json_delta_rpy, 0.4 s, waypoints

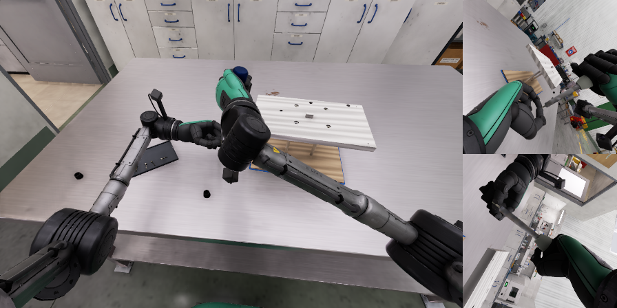R 567 12 244, 84 -50 -22, 52 85 8, 0, tips 35 64 102, 20 38 67, 5 37 67, -10 33 61, -22 32 59. L 515 78 116, -69 -73 -3, -72 68 13, 0, tips 18 -41 105, 19 -53 107, 7 -45 62, -10 -43 56, -22 -42 51. Base. Head 6 39. Camera 159 9 491, 65 9 -75, 11 -99 -2

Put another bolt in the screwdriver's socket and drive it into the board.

{"right": {"position": {"x": 8.6, "y": 14.4, "z": 4.0}, "rotation": {"roll": -0.4, "pitch": -3.9, "yaw": 16.1}, "thumb": {"thumb_x": -0.5, "thumb_y": 1.1, "thumb_z": -0.7}, "index": {"index_x": 0.5, "index_y": 5.8, "index_z": -9.6}, "middle": {"middle_x": -0.4, "middle_y": 7.1, "middle_z": -6.9}, "ring": {"ring_x": -1.5, "ring_y": 11.1, "ring_z": -4.8}, "little": {"little_x": -0.5, "little_y": 9.6, "little_z": -11.7}}, "left": {"position": {"x": -0.1, "y": -0.1, "z": -0.1}, "thumb": {"thumb_x": -0.2, "thumb_y": -3.9, "thumb_z": -1.4}, "index": {"index_x": 0.6, "index_y": 3.6, "index_z": -2.2}, "middle": {"middle_x": 0.0, "middle_y": 0.0, "middle_z": -0.1}, "ring": {"ring_x": -0.1, "ring_y": -0.2, "ring_z": -0.2}, "little": {"little_x": 0.4, "little_y": 0.0, "little_z": -0.1}}, "base": {"forward": -0.1, "left": 0.2, "turn_left": 0.0}, "head": {"pan": 0.1, "tilt": 0.0}}
